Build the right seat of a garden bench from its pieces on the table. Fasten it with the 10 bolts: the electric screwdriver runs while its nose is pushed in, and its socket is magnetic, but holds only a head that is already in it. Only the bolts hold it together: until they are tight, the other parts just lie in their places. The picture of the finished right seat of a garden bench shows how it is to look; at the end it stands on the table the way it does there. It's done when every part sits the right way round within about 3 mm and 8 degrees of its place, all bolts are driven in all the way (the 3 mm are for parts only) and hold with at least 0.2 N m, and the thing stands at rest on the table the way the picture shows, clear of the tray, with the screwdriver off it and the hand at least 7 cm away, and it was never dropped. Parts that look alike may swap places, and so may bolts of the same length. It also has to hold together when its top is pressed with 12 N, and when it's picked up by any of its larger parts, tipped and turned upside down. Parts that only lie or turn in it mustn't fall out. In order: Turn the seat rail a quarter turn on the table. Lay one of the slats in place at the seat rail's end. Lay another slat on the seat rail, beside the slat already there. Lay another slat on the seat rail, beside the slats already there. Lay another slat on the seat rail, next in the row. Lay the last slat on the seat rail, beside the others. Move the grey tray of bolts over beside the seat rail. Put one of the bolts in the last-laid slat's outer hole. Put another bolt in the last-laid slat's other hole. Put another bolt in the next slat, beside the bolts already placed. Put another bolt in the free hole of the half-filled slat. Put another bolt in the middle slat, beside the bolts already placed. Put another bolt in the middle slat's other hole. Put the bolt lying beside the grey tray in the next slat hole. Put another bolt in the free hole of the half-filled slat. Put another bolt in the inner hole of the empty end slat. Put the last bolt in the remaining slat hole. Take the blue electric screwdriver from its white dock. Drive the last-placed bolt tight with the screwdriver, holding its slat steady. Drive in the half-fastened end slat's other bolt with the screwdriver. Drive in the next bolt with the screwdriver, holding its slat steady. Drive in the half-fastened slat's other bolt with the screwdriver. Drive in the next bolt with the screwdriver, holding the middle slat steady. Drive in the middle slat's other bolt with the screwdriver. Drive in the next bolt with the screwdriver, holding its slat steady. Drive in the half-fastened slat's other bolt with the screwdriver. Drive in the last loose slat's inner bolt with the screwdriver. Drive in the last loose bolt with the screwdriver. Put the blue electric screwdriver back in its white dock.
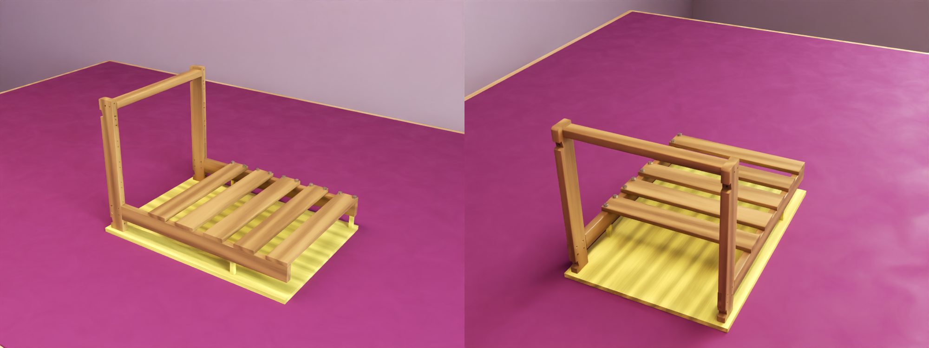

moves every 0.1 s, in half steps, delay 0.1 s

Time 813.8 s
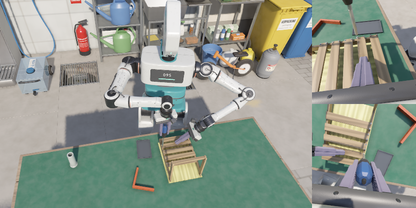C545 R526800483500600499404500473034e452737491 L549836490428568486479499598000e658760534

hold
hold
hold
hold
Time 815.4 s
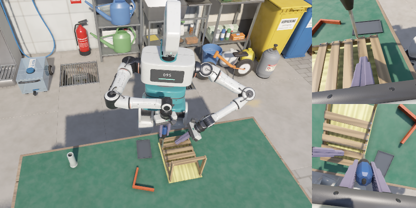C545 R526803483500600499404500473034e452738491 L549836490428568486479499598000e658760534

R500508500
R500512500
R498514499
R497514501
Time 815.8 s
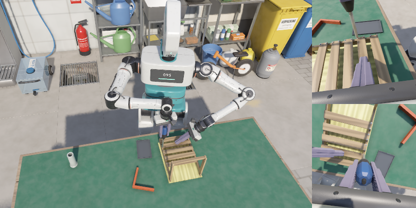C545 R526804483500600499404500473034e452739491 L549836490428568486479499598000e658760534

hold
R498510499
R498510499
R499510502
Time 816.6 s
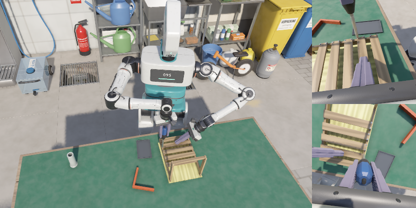C545 R526805483500600499404500473034e452739491 L549836490428568486479499598000e658760534

hold
R497512501
hold
R499514502
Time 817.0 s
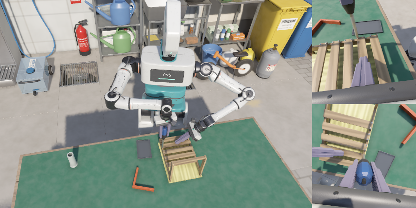C545 R526805483500600499404500472034e452740491 L549836490428568486479499598000e658760534

R497514501
hold
R498516499
hold
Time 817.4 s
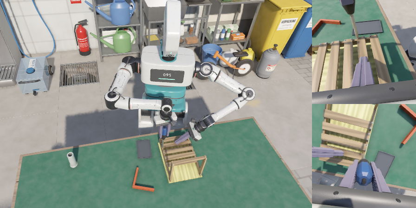C545 R526805483500600499404500472034e452740491 L549836490428568486479499598000e658760534

hold
hold
hold
hold
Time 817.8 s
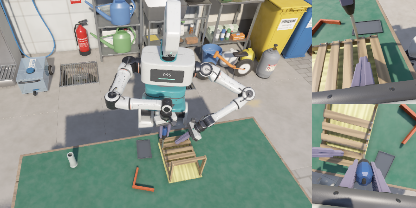C545 R526805483500600499404500472034e452740491 L549836490428568486479499598000e658760534

hold
hold
hold
hold
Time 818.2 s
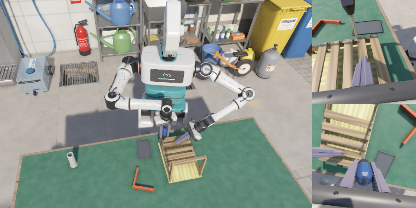C545 R526805483500600499404500472034e452740491 L549836490428568486479499598000e658760534

hold
hold
hold
hold
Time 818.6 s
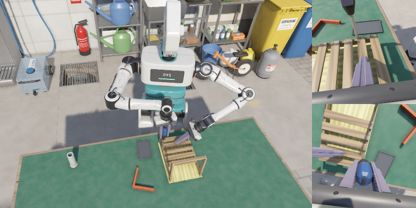C545 R526805483500600499404500472034e452740491 L549836490428568486479499598000e658760534

hold
hold
hold
hold
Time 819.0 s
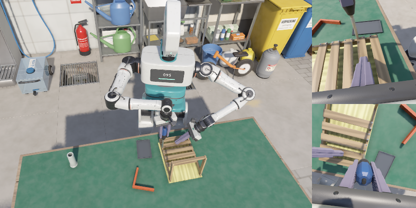C545 R526806483500600499404500472034e452740491 L549836490428568486479499598000e658760534

hold
hold
hold
hold
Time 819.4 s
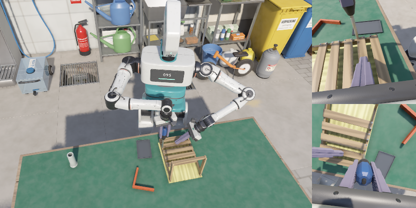C545 R526806483500600499404500472034e452740491 L549836490428568486479499598000e658760534

hold
hold
hold
hold
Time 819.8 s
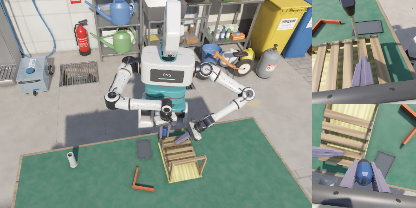C545 R526806483500600499404500471034e452740491 L549836490428568486479499598000e658760534

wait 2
R497508501
R499496502
R499484502
R499476502
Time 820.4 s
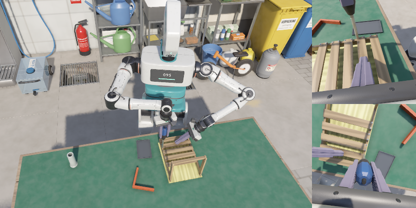C545 R526805483500600499404500472034e452740491 L549836490428568486479499598000e658760534

R499466502
R500476500
R501486498
R499490504
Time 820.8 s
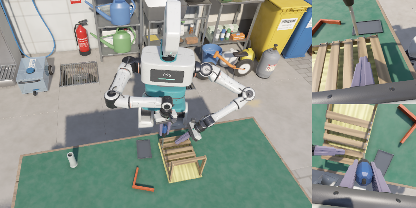C545 R526800484500600500404500472034e452737491 L549836490428568486479499598000e658760534

R498492512
R494496517
R493498519
R496500516
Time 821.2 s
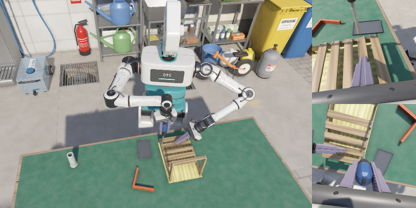C545 R525799486500600499404499472034e451736491 L549836490428568486479498598000e658760534

R498502512
R499502508
hold
R500498500
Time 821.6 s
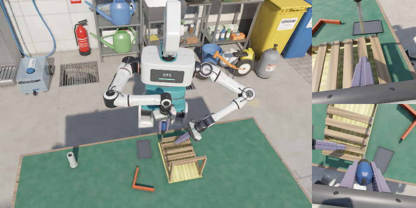C545 R524799489500600500404500472034e450737491 L549836490428568486479499598000e658760534

hold
hold
hold
hold
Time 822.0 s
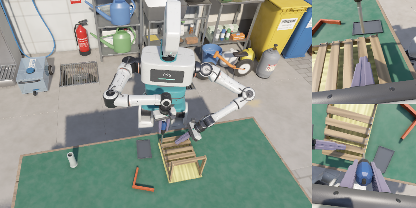C545 R524799489500600500404500472034e450737491 L549836490428568486479499598000e658760534

hold
hold
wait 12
R502502501
R502506501
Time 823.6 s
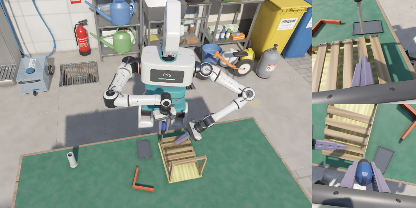C545 R524799489500600500404500472034e450737491 L549836490428568486479499598000e658760534

R503510499
R503512499
R503512499500502500500
R502510501
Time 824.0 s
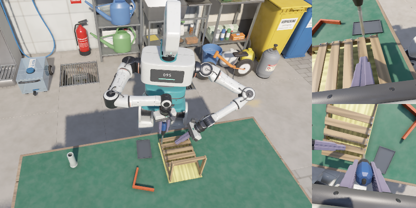C545 R525801489499600500404499472034e451738491 L549836490428568486479498598000e658760534

R501508503
R499508502
R500510500
R500510500
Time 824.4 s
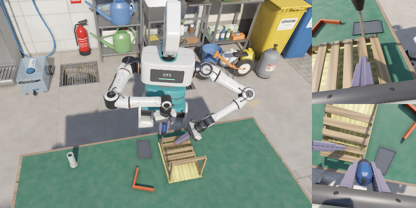C545 R525804489499600499404499473034e451739491 L549836490428568486479499598000e658760534

R502512501
R502512501
R500514500
R500514500
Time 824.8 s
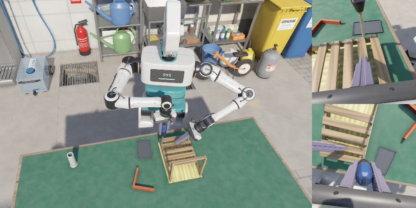C545 R525804489499600499404499473034e451739491 L549836490428568486479499598000e658760534

hold
R500516500
hold
R499516502
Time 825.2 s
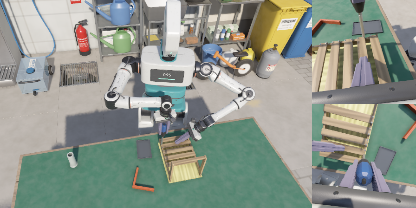C545 R525805489499600499404499473034e451740491 L549836490428568486479499598000e658760534

R498518499
hold
hold
R498518499
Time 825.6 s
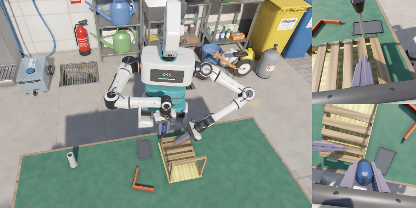C545 R525805489499600499404499473034e451740491 L549836491428568486479499598000e658760534

hold
hold
R499518502
hold
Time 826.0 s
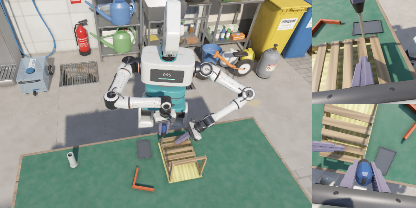C545 R525805489499600499404499473034e451740491 L549836491428568486479499598000e658760534

R497518501
R497518501
hold
hold
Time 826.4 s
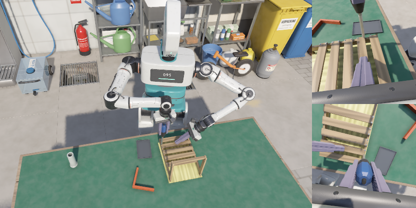C545 R525805489499600499404499473034e451740491 L549836491428568486479499598000e658760534

hold
hold
hold
hold
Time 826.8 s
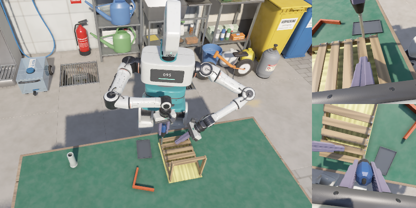C545 R525805489499600499404499473034e451740491 L549836491428568486479499598000e658760534

hold
hold
hold
hold
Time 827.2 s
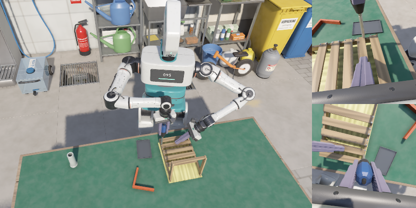C545 R525805489499600499404499473034e451740491 L549836491428568486479499598000e658760534

hold
hold
hold
hold
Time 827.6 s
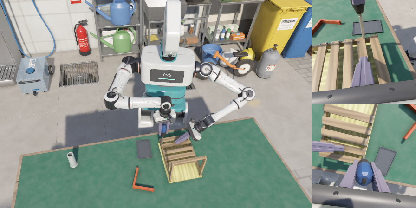C545 R525806489499600499404499473034e451740491 L549836490428568486479499598000e658760534

hold
hold
hold
hold
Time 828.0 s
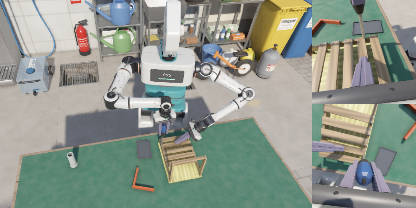C545 R525806489500600499404499473034e451740491 L549836490428568486479499598000e658760534

hold
hold
hold
hold
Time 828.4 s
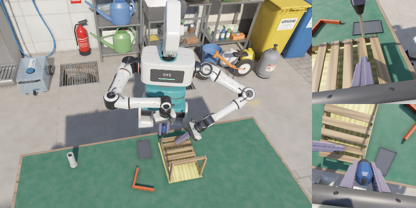C545 R525806489500600499404499472034e450740491 L549836490428568486479499598000e658760534

hold
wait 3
R499508502
R499494502
R500480500e501484498
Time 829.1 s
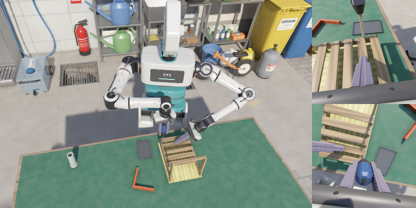C545 R525806489500600499404499473034e450740491 L549836490428568486479499598000e658760534

R500472500 Le498496493
R500466500
R500478500
R499492504 L501506503
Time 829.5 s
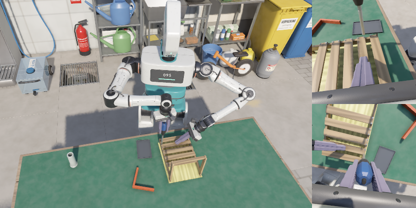C545 R525800489500600500404500473034e450736491 L549836490428568486479499598000e658759533

R499494504 L503502503
R497496508 L500496511501502498500
R498496510 L495494526501504498500
R498496510 L492494540500504500500
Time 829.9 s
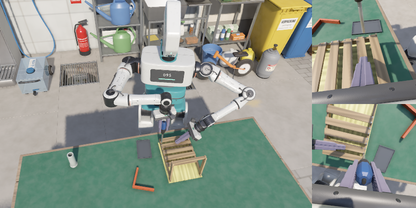C545 R524799490499600500404499473034e450735491 L549836492429569486480498598000e658759534

R498498512 L491500548500504500500
R498500512 L491504543500504500500
R498502512 L494508528
R498504512 L498508510500502500500
